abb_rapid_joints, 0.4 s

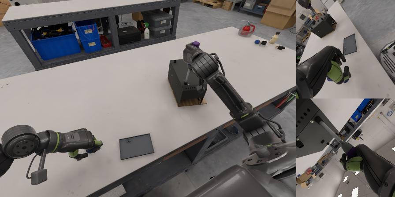R joints 18 49 0 118 3 -72 -53, 517 -508 296, 38 -92 -10, 88 39 -26, 0, tips 35 64 103, 20 39 66, 5 37 67, -9 32 64, -23 35 64. L joints 53 45 -66 116 80 -61 -23, 375 62 94, 0 -4 -100, -10 99 -4, 6, tips 18 -32 107, 18 -62 108, 7 -44 74, -10 -40 66, -21 -39 60. Torso joints 396. Base. Head -26 46. Camera 94 -37 606, 62 -31 -72, -44 -90 0
T_ROB_R: MoveAbsJ [18.0,49.1,0.0,117.5,2.6,-71.5,-52.5], vmax, fine, tool0;
T_ROB_R: g_MoveTo 0.0;
T_ROB_R: Set_thumb [34.8,64.2,102.6];
T_ROB_R: Set_index [20.2,39.2,66.4];
T_ROB_R: Set_middle [5.5,37.4,67.0];
T_ROB_R: Set_ring [-9.1,32.2,63.9];
T_ROB_R: Set_little [-23.3,34.8,63.7];
T_ROB_L: MoveAbsJ [53.0,44.8,-66.4,115.9,79.8,-60.7,-22.9], vmax, fine, tool0;
T_ROB_L: g_MoveTo 6.0;
T_ROB_L: Set_thumb [17.8,-31.8,106.7];
T_ROB_L: Set_index [18.1,-62.0,108.0];
T_ROB_L: Set_middle [6.5,-43.6,74.0];
T_ROB_L: Set_ring [-10.4,-40.1,65.8];
T_ROB_L: Set_little [-21.5,-38.9,59.8];
Set_torso [396.1];
Set_base [0.0,0.0,0.0];
Set_head [-26.3,45.9];

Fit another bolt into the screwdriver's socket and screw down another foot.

T_ROB_R: MoveAbsJ [17.5,48.9,-0.2,117.0,2.0,-70.6,-52.3], vmax, fine, tool0;
T_ROB_R: Set_thumb [34.2,65.0,102.3];
T_ROB_R: Set_index [21.3,47.1,57.4];
T_ROB_R: Set_middle [4.5,45.5,57.1];
T_ROB_R: Set_ring [-10.6,42.4,51.2];
T_ROB_R: Set_little [-23.3,40.8,44.7];
T_ROB_L: MoveAbsJ [53.0,44.8,-66.4,115.8,79.8,-60.7,-23.0], vmax, fine, tool0;
T_ROB_L: g_MoveTo 6.1;
T_ROB_L: Set_thumb [17.9,-31.7,106.7];
T_ROB_L: Set_index [18.5,-62.0,107.8];
T_ROB_L: Set_middle [6.5,-43.7,74.2];
T_ROB_L: Set_little [-21.1,-39.3,59.1];
Set_base [-0.1,0.0,0.0];
Set_head [-26.1,46.0];
